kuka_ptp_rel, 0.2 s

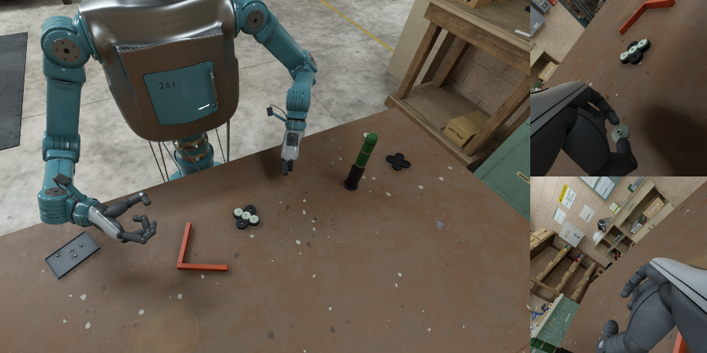R joints 13 28 2 106 96 -53 37, 504 -172 192, 0 100 0, 99 0 -17, 25, tips 17 19 107, 16 75 107, 6 44 74. L joints 5 46 -14 131 39 -68 8, 402 231 34, 0 0 -100, -86 51 0, 12, tips 17 -28 107, 18 -66 107, 6 -44 64. Torso joints 255. Base. Camera 893 -102 744, -54 28 -79, 43 90 3

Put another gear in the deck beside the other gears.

R: PTP_REL {A1 -0.01, A2 0.03, A3 0.01, A4 0.08, A5 -0.02, A6 0.01, A7 0.08}
R: GRIP(24.9)
L: PTP_REL {A1 2.88, A2 1.25, A3 0.60, A4 2.11, A5 3.33, A6 -3.14, A7 0.47}
L: GRIP(0.0)
